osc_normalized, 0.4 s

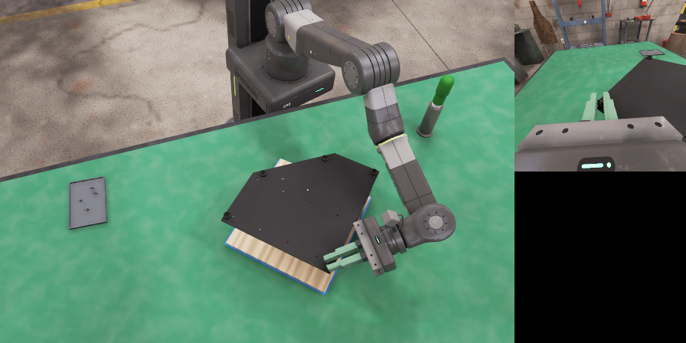R 730 -349 147, -29 -89 -35, -95 31 1, 11. Camera 996 -699 1057, -49 31 -81, 53 85 0

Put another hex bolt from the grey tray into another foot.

[0.003, 0.000, 0.031, 0.000, 0.000, 0.000, 0.81]
